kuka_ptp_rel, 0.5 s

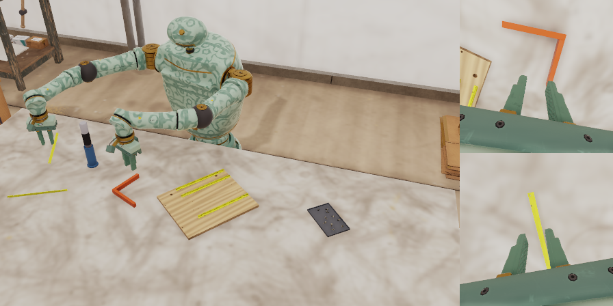R joints 106 35 -88 43 -128 111 -69, 685 -387 79, -1 0 -100, 65 -76 0, 27. L joints 108 9 -83 56 129 -120 -101, 649 69 127, 0 0 -100, -16 -99 0, 30. Torso joints 174. Base. Camera 1582 1124 1240, -66 -43 -61, -54 84 0

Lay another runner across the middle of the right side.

R: PTP_REL {A1 -6.00, A2 -1.84, A3 1.70, A4 -3.95, A5 1.49, A6 -7.02, A7 1.29}
R: GRIP(17.1)
L: PTP_REL {A1 0.02, A2 0.00, A3 -0.02, A4 0.07, A5 0.02, A6 -0.01, A7 0.07}
